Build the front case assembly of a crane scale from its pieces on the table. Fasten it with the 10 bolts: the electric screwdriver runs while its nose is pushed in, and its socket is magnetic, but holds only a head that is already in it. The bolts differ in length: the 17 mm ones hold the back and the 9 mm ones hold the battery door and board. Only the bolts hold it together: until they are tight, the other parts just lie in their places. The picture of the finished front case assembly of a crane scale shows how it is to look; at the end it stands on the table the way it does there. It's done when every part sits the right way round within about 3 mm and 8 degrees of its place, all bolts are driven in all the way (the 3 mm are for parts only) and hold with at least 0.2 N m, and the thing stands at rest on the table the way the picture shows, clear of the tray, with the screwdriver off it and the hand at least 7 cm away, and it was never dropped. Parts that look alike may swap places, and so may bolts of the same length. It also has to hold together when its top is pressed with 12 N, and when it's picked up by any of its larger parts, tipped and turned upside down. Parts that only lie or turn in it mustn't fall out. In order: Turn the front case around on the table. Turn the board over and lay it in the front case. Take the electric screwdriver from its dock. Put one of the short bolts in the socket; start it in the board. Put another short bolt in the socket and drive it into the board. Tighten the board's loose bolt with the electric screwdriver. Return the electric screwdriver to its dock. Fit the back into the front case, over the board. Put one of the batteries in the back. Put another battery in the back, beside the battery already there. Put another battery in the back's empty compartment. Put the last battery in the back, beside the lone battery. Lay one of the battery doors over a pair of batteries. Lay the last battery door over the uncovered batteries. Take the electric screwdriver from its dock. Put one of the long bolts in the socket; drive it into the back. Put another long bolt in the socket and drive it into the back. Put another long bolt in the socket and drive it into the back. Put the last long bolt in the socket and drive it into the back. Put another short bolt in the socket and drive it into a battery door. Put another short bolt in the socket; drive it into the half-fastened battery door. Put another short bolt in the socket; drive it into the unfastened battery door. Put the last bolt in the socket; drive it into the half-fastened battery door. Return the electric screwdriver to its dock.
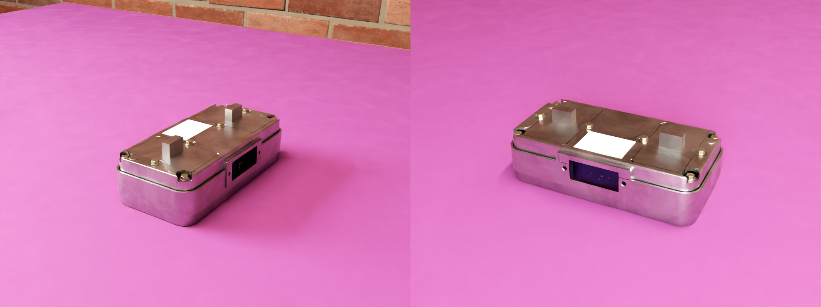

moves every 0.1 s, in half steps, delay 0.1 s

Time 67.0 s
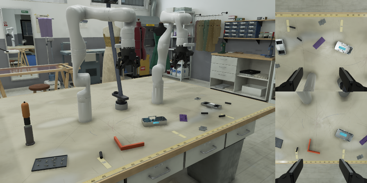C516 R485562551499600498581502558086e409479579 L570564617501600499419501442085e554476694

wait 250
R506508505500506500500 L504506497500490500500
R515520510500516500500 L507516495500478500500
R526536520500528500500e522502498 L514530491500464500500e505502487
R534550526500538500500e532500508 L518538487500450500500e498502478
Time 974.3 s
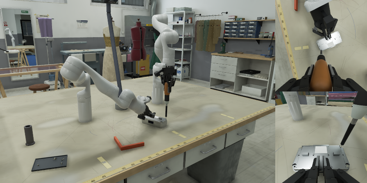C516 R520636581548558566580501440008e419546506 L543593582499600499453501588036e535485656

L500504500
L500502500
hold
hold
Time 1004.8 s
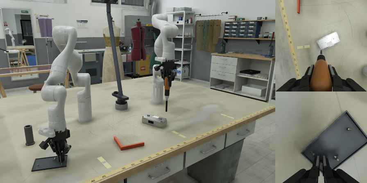C516 R405647480502600500413502549006e406508529 L543583582499600499453501588036e536484658

R500498500
R500494500
R500490500
R498492499
R495496497
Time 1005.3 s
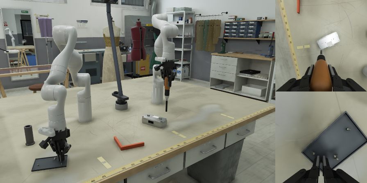C516 R405646480502600500413502549006e406507530 L543583582499600499453501588036e536484658

R491498495
R491500495
R491500495
R491500495
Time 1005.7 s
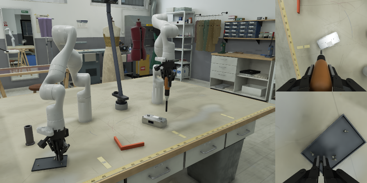C516 R404646479502600500413502549006e405507529 L543583582499600499453501588036e536484658

R491502495
R495508497
R498510499
R500508500
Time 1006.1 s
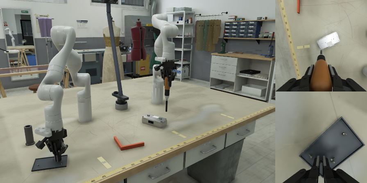C516 R402646478502600500413502549006e404508528 L543583582499600499453501588036e536484659

R500504500500500500508
hold
hold
hold
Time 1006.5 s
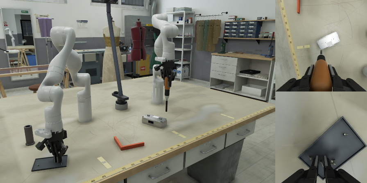C516 R402647478502600500413502549014e404508528 L543583582499600499453501588036e536484658

hold
hold
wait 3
Re528500499
R500498500
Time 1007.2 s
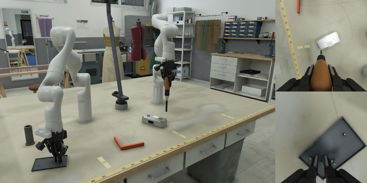C516 R402647478502600500413502549014e407509528 L543583582499600499453501588036e536484658

R502490501
R501478503500498500495
R506470510501490498500
R509472518504484497500
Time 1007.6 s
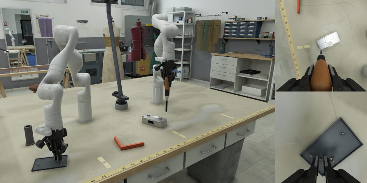C516 R403643479503600500411502546008e407506530 L543583582499600499453501588036e536484658

R508478520504486497500
R506484514503488499500
R502492510
hold
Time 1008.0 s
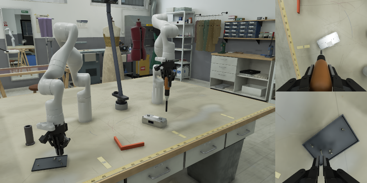C516 R404640482503600503408502538008e407503533 L543583582499600499453501588036e536484658

hold
hold
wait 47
R500500500500496500500
R500500500500490500500
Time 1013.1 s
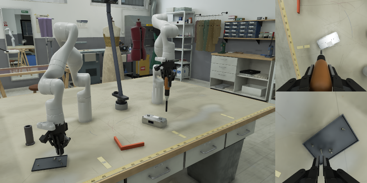C516 R404640482503600503407502537008e407503533 L543583582499600499453501588036e536484658

R499500502500482500500
R499500502500474500500
R497500501500474500500
R497500501500480500500
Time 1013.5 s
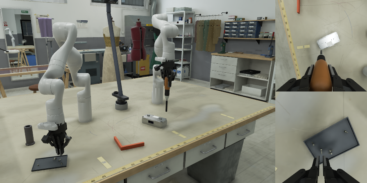C516 R403640482503600503402502522008e405503533 L543583582499600499453501588036e536484658

R499500502500488500500
R500500500500494500500
hold
hold
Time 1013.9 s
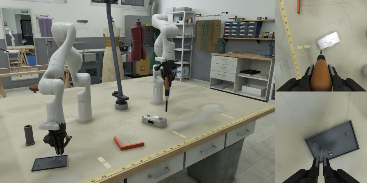C516 R403640482503600504401502516008e404503533 L543583582499600499453501588036e536484658

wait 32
R502506501
R502514501
R501520503
R499518502
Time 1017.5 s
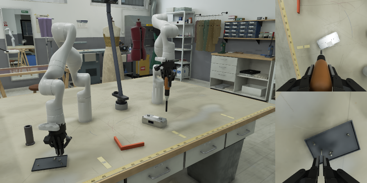C516 R403642483503600504401502516008e404505532 L543583582499600499453501588036e536484658

R500512500500502500500
R500506500
hold
hold
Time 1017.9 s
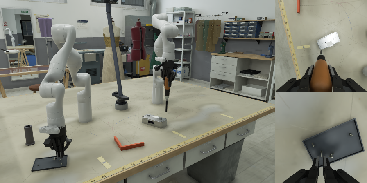C516 R403644483503600504401502516008e404505531 L543583582499600499453501588036e536484659

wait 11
R498502499
R498506499
R498510499
R500512500
R500510500
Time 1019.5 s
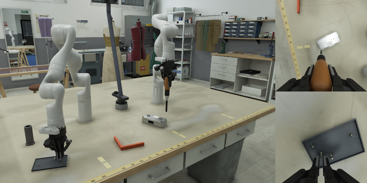C516 R403645482503600504401502516008e404506530 L543583582499600499453501588036e536484658

R500510500
R500510500
R500508500
hold
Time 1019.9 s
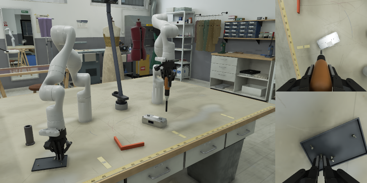C516 R403647482503600504401502516008e404507529 L543583582499600499453501588036e536484659

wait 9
R500504500500500500495
hold
hold
R499504502500500500494
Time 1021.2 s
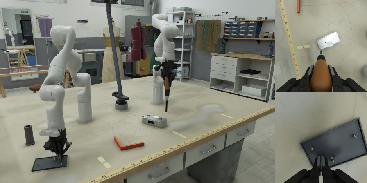C516 R403647482503600503401502516002e404507529 L543583582499600499453501588036e536484658

hold
hold
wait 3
Re508504497
hold
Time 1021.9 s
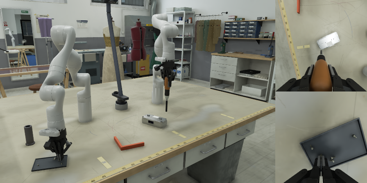C516 R403647482503600503401502516002e405507529 L543583582499600499453501588036e536484658

hold
hold
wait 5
R499500502
R499496502
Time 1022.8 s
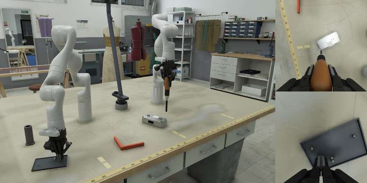C516 R403647482503600503401502517002e405507529 L543583582499600499453501588036e536484658

R500488500
R501478498
R501472498
R501472498
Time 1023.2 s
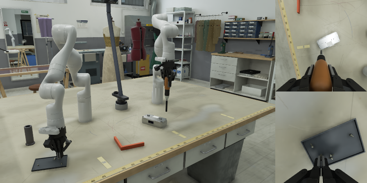C516 R403643482503600503401502517002e405505531 L543583582499600499453501588036e536484658

R500478500
hold
hold
hold
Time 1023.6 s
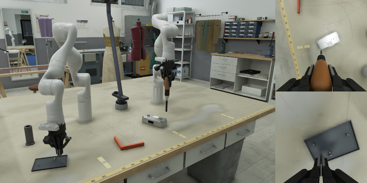C516 R403641482503600503401502517002e405504533 L543583582499600499453501588036e536484658

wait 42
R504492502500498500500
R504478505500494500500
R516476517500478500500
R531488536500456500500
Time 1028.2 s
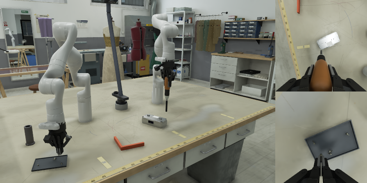C516 R403638483502600503401502513002e405501535 L543583582499600499453501588036e536484658

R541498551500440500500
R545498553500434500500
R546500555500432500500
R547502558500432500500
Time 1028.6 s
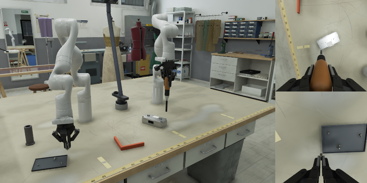C516 R412637493501600504405502468005e406497541 L543583582499600499453501588036e536484658

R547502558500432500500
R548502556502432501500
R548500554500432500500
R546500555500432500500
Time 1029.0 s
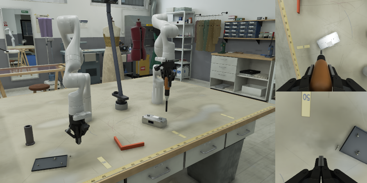C516 R422637505498600504433502426000e408493546 L543583582499600499453501588036e536484658

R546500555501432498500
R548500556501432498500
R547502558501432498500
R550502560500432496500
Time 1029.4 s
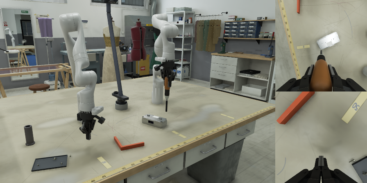C516 R432638517497600503479502402000e410491549 L543583582499600499453501588036e536484658

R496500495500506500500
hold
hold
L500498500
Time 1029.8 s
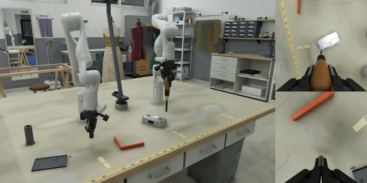C516 R433638518497600503484502401000e410491549 L543583582499600499453501588036e536484659

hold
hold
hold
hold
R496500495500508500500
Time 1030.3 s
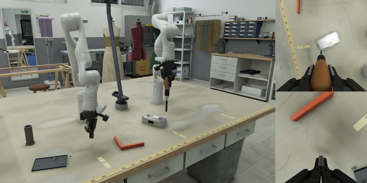C516 R433638517497600503483502402000e410491549 L543583582499600499453501588036e536484658

R488500485500518500500
R478500473500532500500
R468500461500546500500
R461500453500556500500
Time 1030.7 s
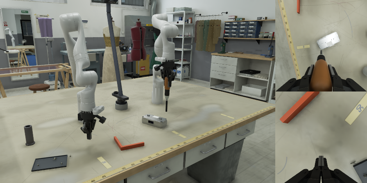C516 R428638512498600503461502408000e409492548 L543583582499600499453501588036e536484658

R457500448502562501514
R457500448500564500509
R456498446500566500500
R454498445500566500500
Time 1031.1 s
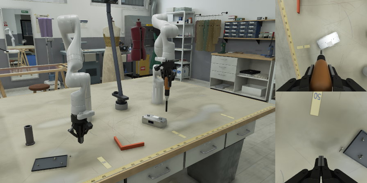C516 R419637502500600504423502436007e407495544 L543583582499600499453501588036e536484659

R453500447499564502500
R455500447499564502500
R458500447500564500500
R458500447500562500500
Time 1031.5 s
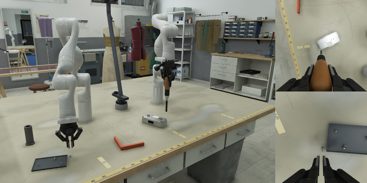C516 R410637491501600504402502480008e407498539 L543583582499600499453501588036e536484659

R460504452502558501500
R467508463500546500500
R480512474500530500500
R490512488499514502500
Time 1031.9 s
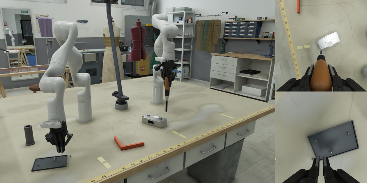C516 R403639483503600504401502515008e406503533 L543583582499600499453501588036e536484659

R497508496499504502500
hold
R500498500500500500500
hold
hold
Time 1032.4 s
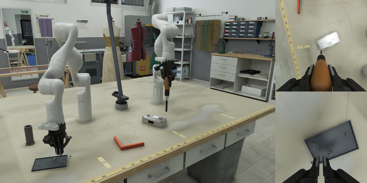C516 R403639482502600504401502517008e407504533 L543583582499600499453501588036e536484658

hold
R500500500
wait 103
R502500501500506500500
R506502505500518500500
R511502510498532499500
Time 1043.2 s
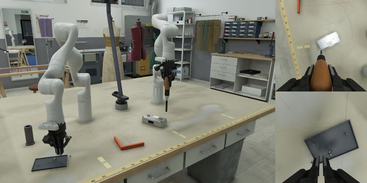C516 R403640482503600504402502520008e407504533 L543583582499600499453501588036e536484658

R515502515497546501521
R518502518499556502500
R521504520499560502500
R519504519497560501500
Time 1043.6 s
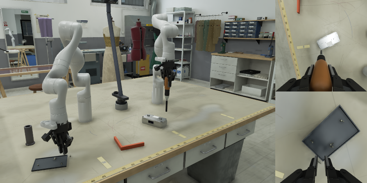C516 R408640486503600501419502558028e414502535 L543583582499600499453501588036e536484658

R521504520497560501500
R519504519499560502500
R518504518499558502500
R514504516499548502500
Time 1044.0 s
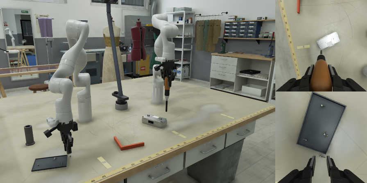C516 R412641490503600499448502585029e420501537 L543583582499600499453501588036e536484658

R511502513499536502500
R510500507502522501500
hold
R500502500500502500500
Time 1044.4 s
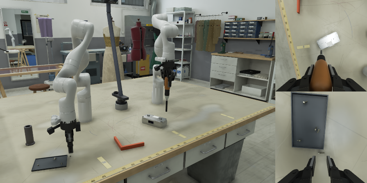C516 R415641492502600498469502595029e426501539 L543583582499600499453501588036e536484658

R499502502
hold
hold
hold
hold
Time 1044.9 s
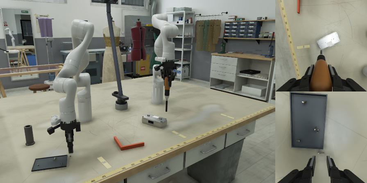C516 R414642492502600498470502595029e426501539 L543583582499600499453501588036e536484659

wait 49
R500502500
R501512498500504500500
R503524499500508500500
R502526501
R500518500
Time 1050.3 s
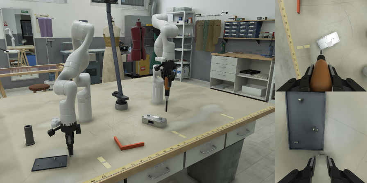C516 R415646492501600498473502596029e427503537 L543583582499600499453501588036e536484659

R500512500
R500510500
R500506500
R500504500
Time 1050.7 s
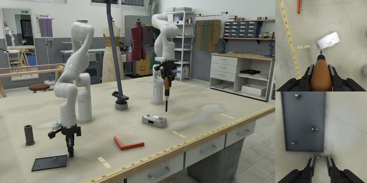C516 R415648492501600498473502596029e426504535 L543583582499600499453501588036e536484659

R500502500
R500502500
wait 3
R500500500500500500490
hold
hold
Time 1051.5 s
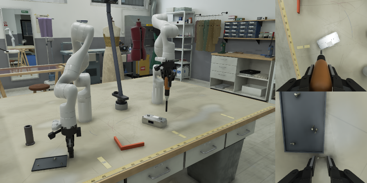C516 R415648492501600498473502596029e426504535 L543583582499600499453501588036e536484658

hold
hold
R502500501
R504500500
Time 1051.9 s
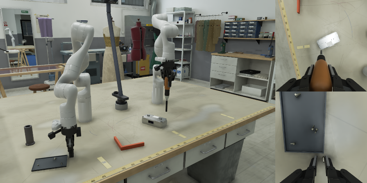C516 R415648492501600498473502596019e426504535 L543583582499600499453501588036e536484658

R510500503
R513500505
R512500506
R512500504
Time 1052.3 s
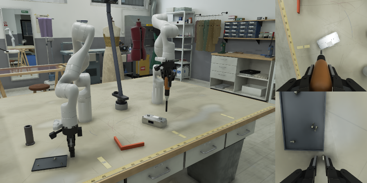C516 R417648493501600498473502596019e428504536 L543583582499600499453501588036e536484658

R510500503
R508502502
hold
hold
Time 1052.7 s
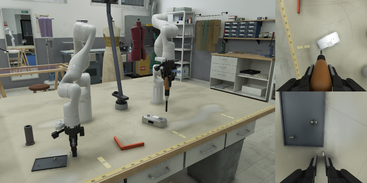C516 R418648493501600498473502596019e429504536 L543583582499600499453501588036e536484658

hold
hold
Re509502500
hold
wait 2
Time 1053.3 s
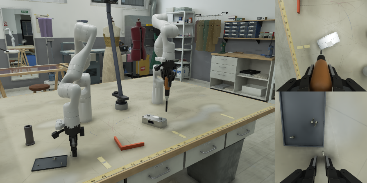C516 R418648493501600498473502596019e430504536 L543583582499600499453501588036e536484658

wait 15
R500500500500500500509
hold
hold
hold
hold
hold
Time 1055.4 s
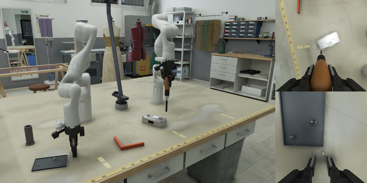C516 R419648493501600498473502596028e430504536 L543583582499600499453501588036e536484658

hold
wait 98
R500492500
R500482500
R498472499
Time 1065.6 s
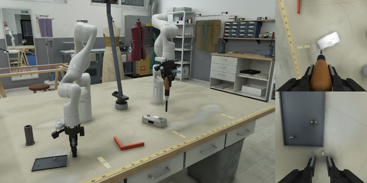C516 R418647493501600498473502596028e430503537 L543583582499600499453501588036e536484658

R496470500500500500482
R485478499
R475490496
R470498498502502501500
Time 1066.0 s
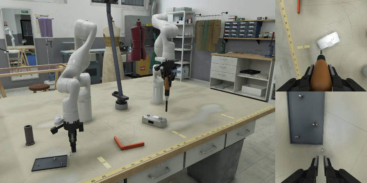C516 R416642493501600498473503596010e428501540 L543583582499600499453501588036e536484658

R477500497
R487500500
hold
R502500501
